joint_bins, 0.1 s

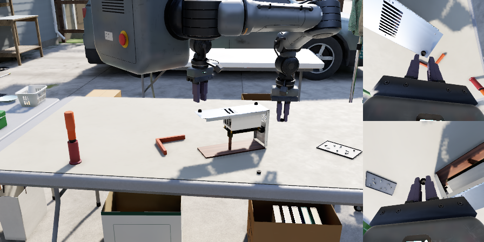R joints 89 28 -111 89 -69 -1 106, 506 -167 155, 0 0 -100, -71 71 0, 15. L joints 100 16 -111 131 -70 -4 -68, 287 63 225, 0 1 -100, -100 0 0, 24. Torso joints 480. Base. Camera -580 -965 642, 56 75 -36, 79 -61 -2

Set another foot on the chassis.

132 120 132 128 122 133 126 1 130 128 129 129 127 130 129 65 125 128 128 128
